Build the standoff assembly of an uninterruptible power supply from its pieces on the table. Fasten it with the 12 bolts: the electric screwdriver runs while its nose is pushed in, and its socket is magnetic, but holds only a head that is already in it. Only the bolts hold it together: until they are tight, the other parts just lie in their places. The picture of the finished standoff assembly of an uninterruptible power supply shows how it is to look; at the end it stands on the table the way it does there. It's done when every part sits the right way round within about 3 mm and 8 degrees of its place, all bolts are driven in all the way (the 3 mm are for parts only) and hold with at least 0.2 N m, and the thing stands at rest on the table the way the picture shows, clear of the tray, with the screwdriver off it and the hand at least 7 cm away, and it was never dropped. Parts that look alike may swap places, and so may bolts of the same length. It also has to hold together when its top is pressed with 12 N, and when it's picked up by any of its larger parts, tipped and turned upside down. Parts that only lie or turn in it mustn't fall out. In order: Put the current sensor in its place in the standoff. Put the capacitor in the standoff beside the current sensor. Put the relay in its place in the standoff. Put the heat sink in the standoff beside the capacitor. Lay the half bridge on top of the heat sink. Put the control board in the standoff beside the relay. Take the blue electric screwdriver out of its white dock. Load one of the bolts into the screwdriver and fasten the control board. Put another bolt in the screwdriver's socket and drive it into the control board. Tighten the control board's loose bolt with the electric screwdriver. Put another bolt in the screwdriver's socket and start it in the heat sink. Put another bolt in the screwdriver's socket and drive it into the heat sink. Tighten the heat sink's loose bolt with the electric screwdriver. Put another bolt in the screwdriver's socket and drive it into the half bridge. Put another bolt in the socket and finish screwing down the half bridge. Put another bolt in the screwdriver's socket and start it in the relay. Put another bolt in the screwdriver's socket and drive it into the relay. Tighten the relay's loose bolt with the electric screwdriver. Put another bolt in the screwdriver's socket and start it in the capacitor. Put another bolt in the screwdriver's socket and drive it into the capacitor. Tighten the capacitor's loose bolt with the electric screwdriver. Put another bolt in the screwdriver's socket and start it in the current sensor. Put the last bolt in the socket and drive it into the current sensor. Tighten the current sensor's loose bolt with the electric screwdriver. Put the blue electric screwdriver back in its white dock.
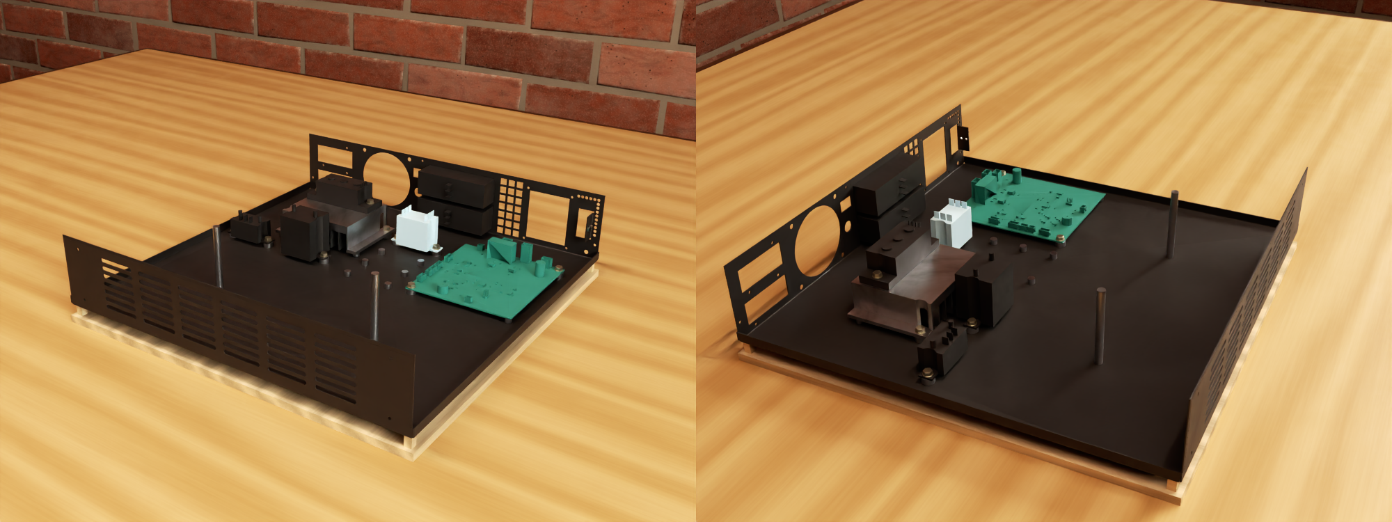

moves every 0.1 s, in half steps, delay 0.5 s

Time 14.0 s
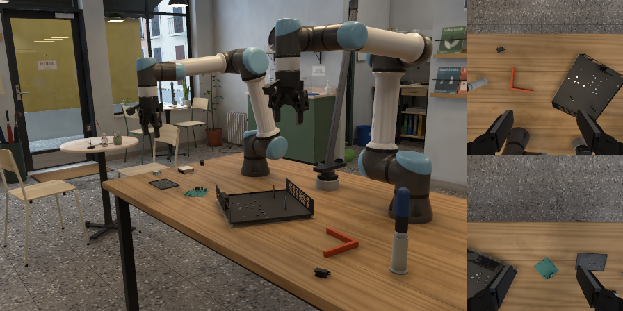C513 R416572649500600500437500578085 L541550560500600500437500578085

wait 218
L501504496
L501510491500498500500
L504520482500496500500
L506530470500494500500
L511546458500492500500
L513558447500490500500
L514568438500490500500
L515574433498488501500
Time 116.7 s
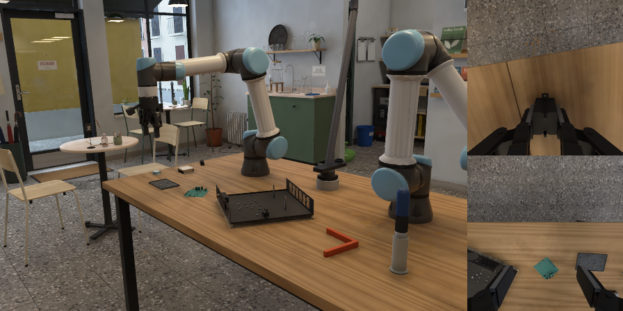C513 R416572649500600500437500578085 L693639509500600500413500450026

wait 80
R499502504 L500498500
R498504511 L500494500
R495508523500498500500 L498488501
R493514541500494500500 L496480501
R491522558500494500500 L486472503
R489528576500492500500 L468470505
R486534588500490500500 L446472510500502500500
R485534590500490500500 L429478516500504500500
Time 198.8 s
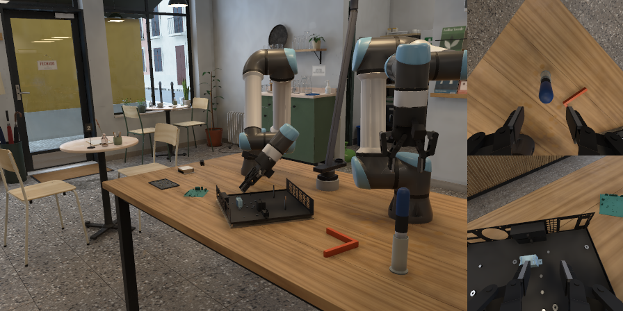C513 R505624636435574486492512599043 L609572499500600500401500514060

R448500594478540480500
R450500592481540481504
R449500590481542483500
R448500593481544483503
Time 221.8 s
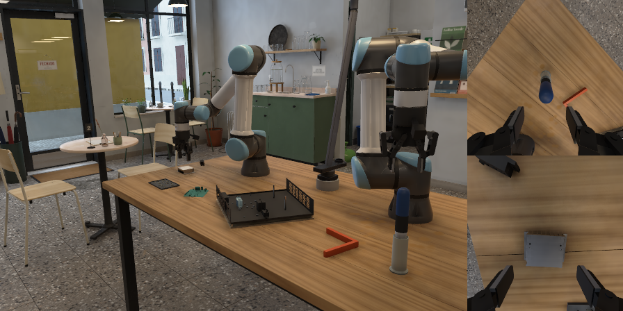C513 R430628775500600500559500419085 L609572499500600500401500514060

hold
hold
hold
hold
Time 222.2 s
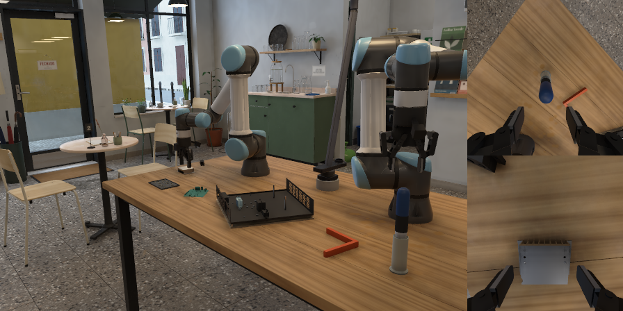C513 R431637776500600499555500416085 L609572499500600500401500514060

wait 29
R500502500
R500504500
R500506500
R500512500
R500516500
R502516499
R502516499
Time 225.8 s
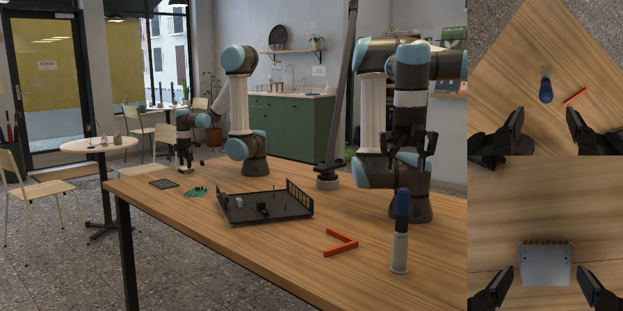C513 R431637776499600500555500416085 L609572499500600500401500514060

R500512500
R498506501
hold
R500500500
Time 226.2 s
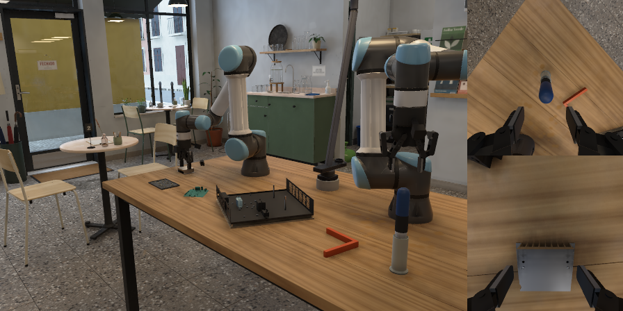C513 R431640776500600500555500416085 L609572499500600500401500514060

R500500500500500500473
hold
hold
hold
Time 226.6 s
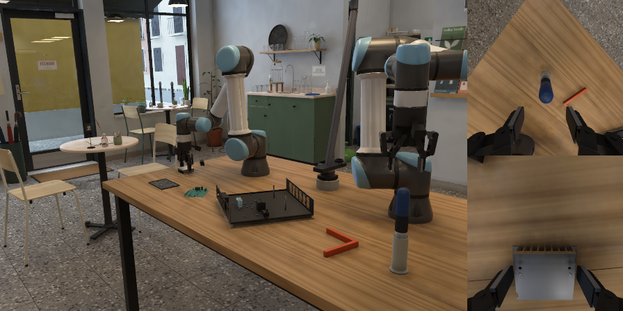C513 R431642776500600500555500416085 L609572499500600500401500514060

hold
hold
hold
hold
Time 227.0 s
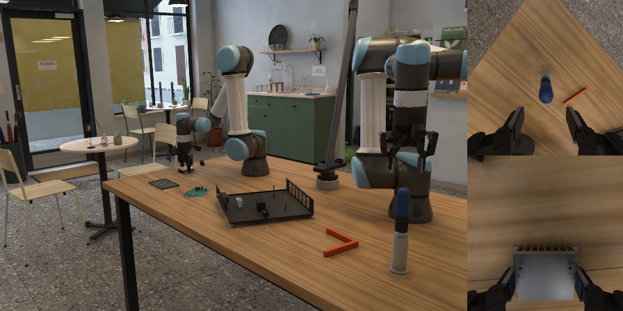C513 R431642776500600500555500416070 L609572499500600500401500514060

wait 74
R500498500
R500496500
R500490500
R501480497
R502470493500498500500
R507458485500492500500
R514448474500486500500
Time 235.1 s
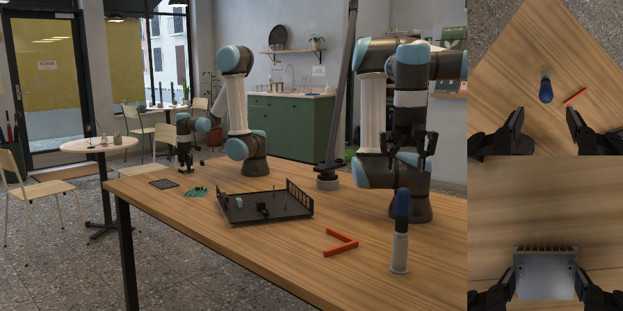C513 R431642776500600500555500416069 L609572499500600500401500514060

R521440459502480499500
R526440446501474497500
R531440436499470498500
R535448430497468497500
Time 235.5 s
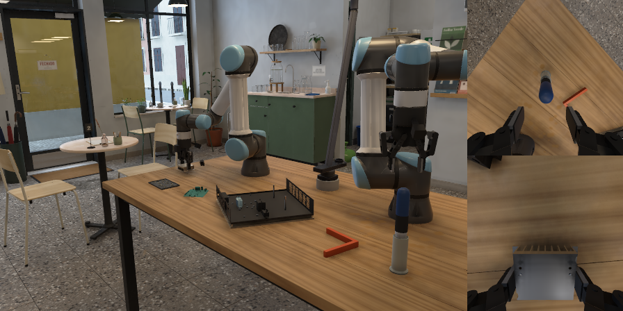C513 R432637775499600500556500417069 L609572499500600500401500514060

R536456422499462498500
R535470418499460498500
R537482413499460498500
R540492410497458499500
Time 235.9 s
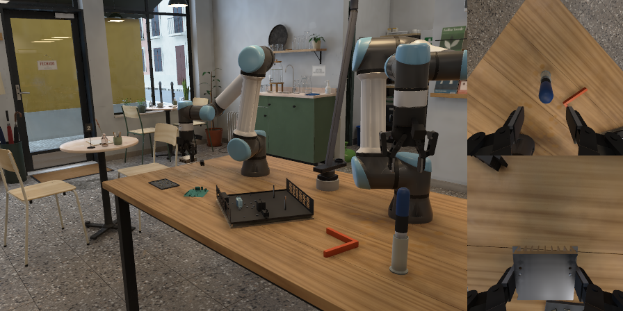C513 R437624765499600501569502428069 L609572499500600500401500514060

R543498406497456499500
R543500406497456499500
R543500406499456498500
R542500409499458498500
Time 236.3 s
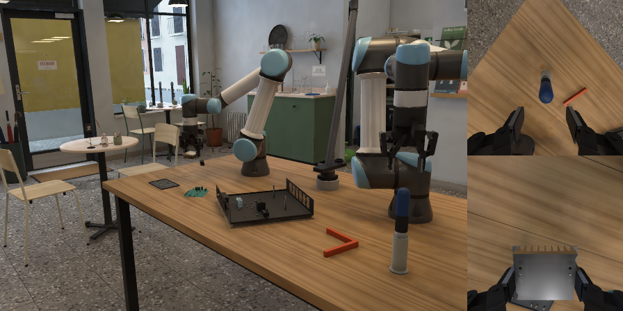C513 R444616748499600501587501450069 L609572499500600500401500514060

R542500407497458499500
R542498407497456499500
R543500404497456499500
R543502406497456499500
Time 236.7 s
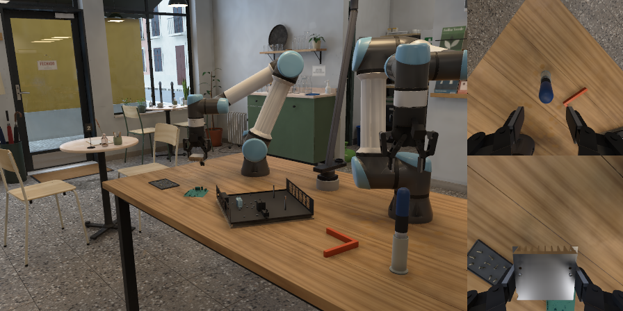C513 R454615727499600501598501481069 L609572499500600500401500514060

R543500406497456499500
R543500406497456499500
R542500403497456499500
R543500404497456497500
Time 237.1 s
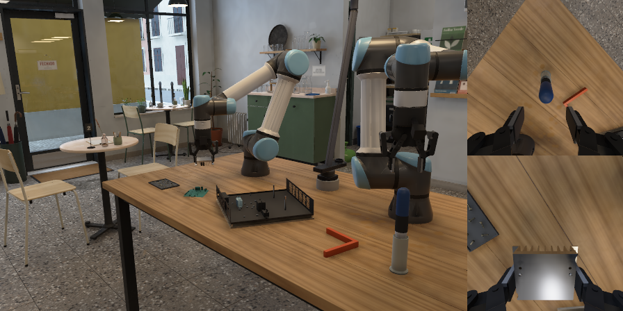C513 R463615707499600502599500514069 L609572499500600500401500514060

R543500406499456496500
R542502407499458498500
R542502407497458499500
R543500406497456499500
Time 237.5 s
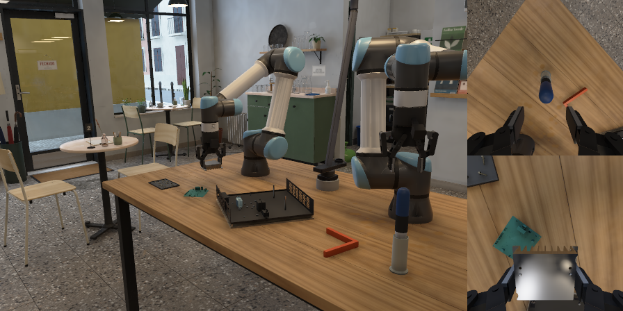C513 R473615686499600502589500546069 L609572499500600500401500514060

R543500406497456499500
R545502406497456499500
R542502407497456497500
R542502407497456499500
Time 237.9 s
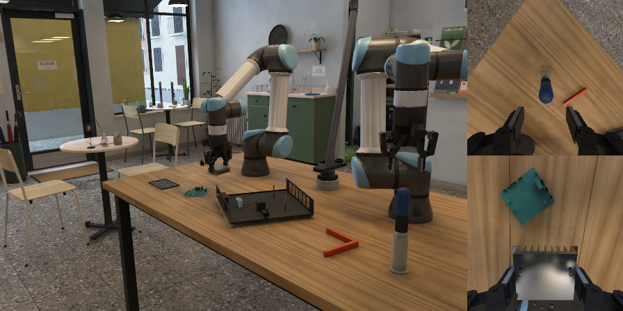C513 R482615666500600502569499572069 L609572499500600500401500514060

R542508409499458498500
R541516411499460498500
R541528411497460499500
R539536417497460499500
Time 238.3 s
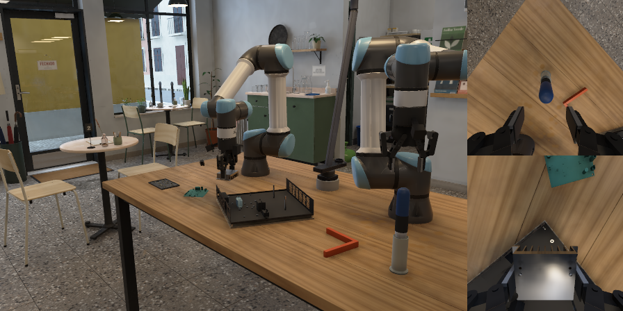C513 R492615646499600501542499591069 L609572499500600500401500514060

R535544424497464499500
R530548434497470499500
R523550450497478499500
R515548465497484499500
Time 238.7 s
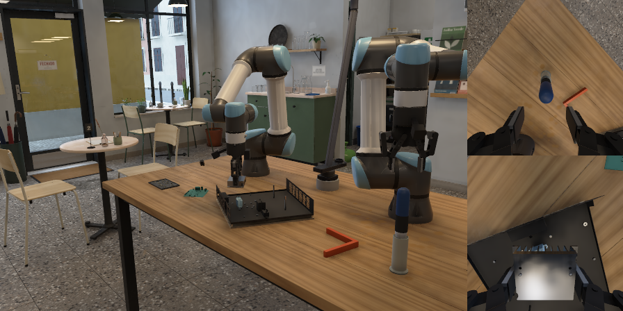C513 R501617626500600502511498599069 L609572499500600500401500514060

R508540480
R503530490498496501500
R501522497
R500512500
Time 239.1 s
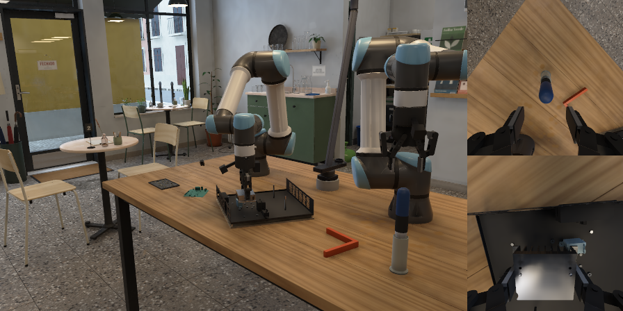C513 R509627611500600502485498599069 L609572499500600500401500514060

hold
hold
hold
hold
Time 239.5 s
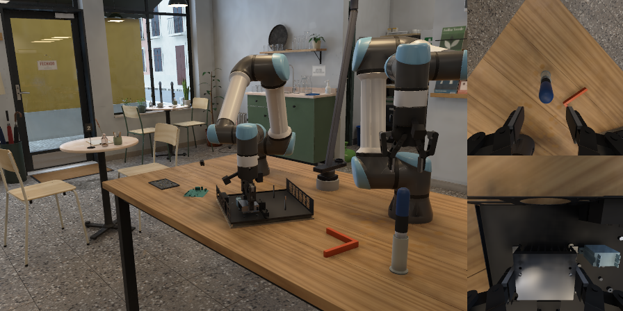C513 R510635607500600501479499598069 L609572499500600500401500514060

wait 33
R500500500
R500504500
R500506500
R500506500
R500504500
R500504500
R500504500
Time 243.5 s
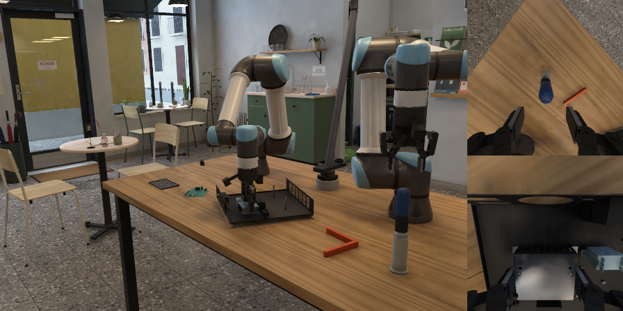C513 R510636607500600501479499598069 L609572499500600500401500514060

R500500500
hold
hold
hold
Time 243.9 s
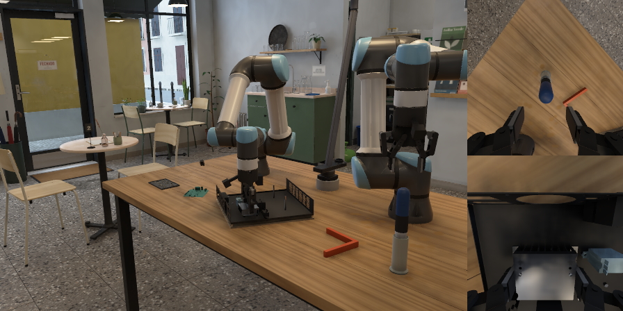C513 R510637607500600501479499598069 L609572499500600500401500514060

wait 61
R500500500500500500514
R500500500500500500509
hold
hold
hold
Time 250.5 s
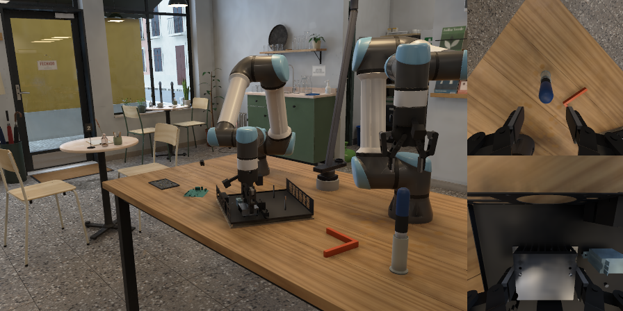C513 R510637607500600501479499598069 L609572499500600500401500514060

hold
R500498500
R500494500
R498488501
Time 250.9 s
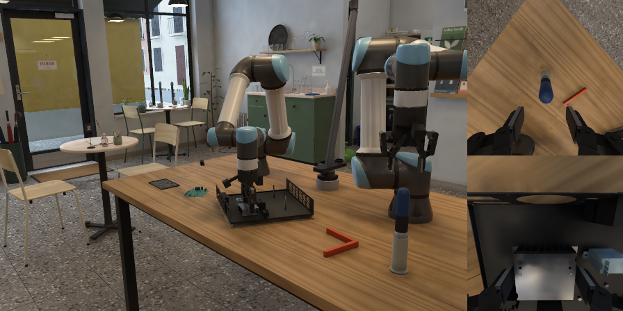C513 R510637607500600500479500598078 L609572499500600500401500514060

R498480501
R496472506
R490466514
R480464528
R471464544
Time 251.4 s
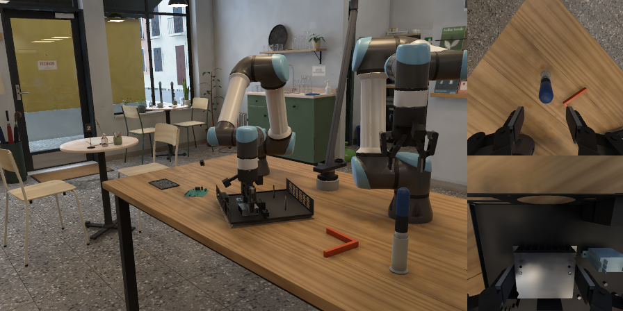C513 R510636607500600501479499598078 L609572499500600500401500514060

R464466559
R454472575502502499500
R449474584
R446474582
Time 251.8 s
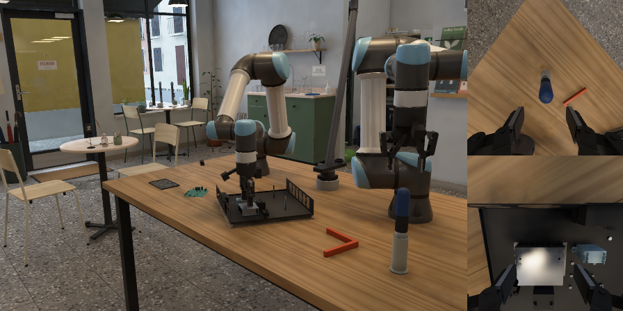C513 R509630609500600500479500598078 L609572499500600500401500514060

R444474583500500500504
R444476583
R444476583503502501496
R446476582
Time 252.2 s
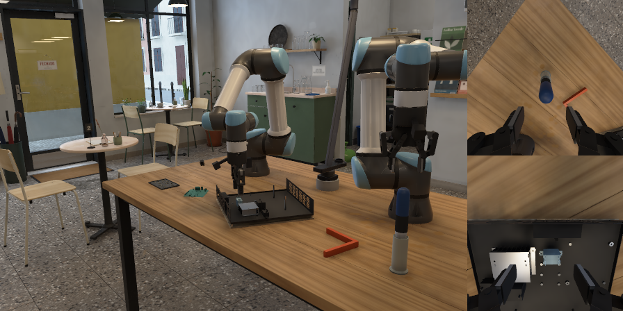C513 R500623623500600500480500598078 L609572499500600500401500514060

R447476584
R448476586
R453482589
R458488591
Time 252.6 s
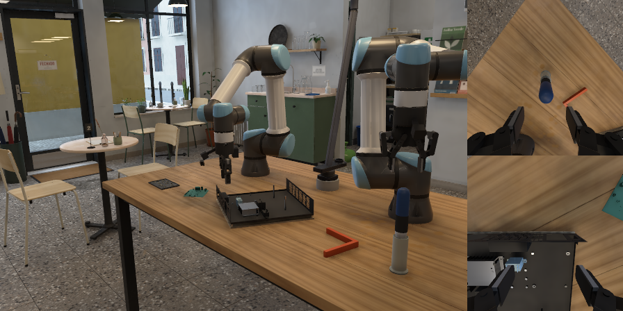C513 R488617642501600499480501598082 L609572499500600500401500514060

R464492591
R469496593503502501505
R472498595
R471498599503500501496
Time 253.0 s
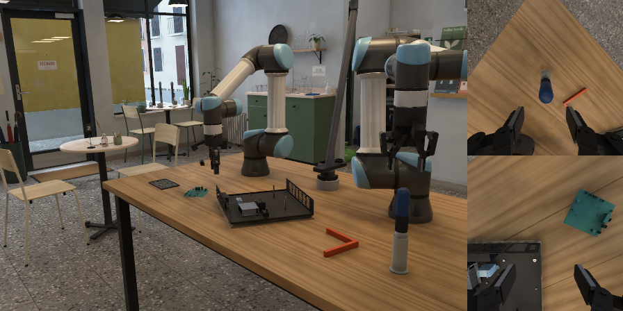C513 R476612661500600500481501598080 L609572499500600500401500514060

R473500598503500501497
R471500599
R471500599
R471500597502502499500
